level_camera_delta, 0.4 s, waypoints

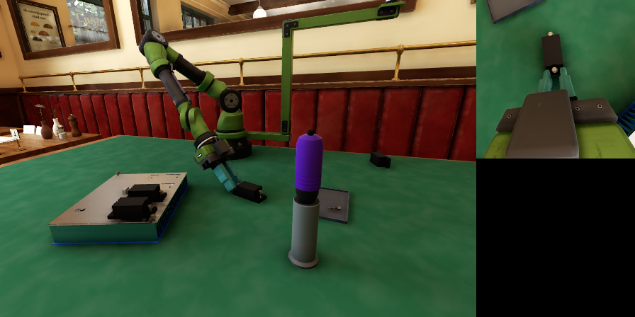R -21 261 576, 52 75 -41, -62 0 -78, 19. Camera 283, -1 31 95, 100 4 0

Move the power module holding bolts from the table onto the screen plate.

R501470497505500506500
